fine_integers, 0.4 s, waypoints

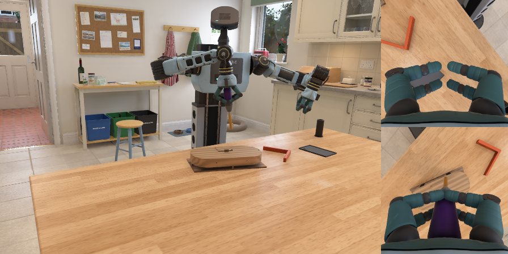R 472 -153 1006, -1 14 -99, 46 88 11, 0, tips 19 -7 105, 19 7 104, -19 13 108, -19 -13 108. L 402 291 932, -17 -30 -94, -86 50 0, 8, tips 19 12 109, 19 -12 109, -19 -12 109, -19 12 109. Base. Camera 1640 -727 1228, -92 31 -25, 32 95 2
47223,-15317,100555,-7334,-30006,-2010,0,1871,-724,10451,1857,655,10391,-1857,1306,10757,-1857,-1286,10797,40192,29073,93189,14121,-24532,2513,778,1858,1181,10928,1857,-1218,10891,-1857,-1152,10867,-1857,1166,10868,0,0,0

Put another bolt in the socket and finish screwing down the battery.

49619,-21660,96212,-9398,-30147,391,0,1863,-235,10062,1857,-129,9707,-1857,-230,9472,-1857,298,9488,40229,29076,93166,14131,-24526,2504,795,1858,1168,10920,1857,-1235,10933,-1857,-1169,10880,-1857,1184,10883,-1,0,-2
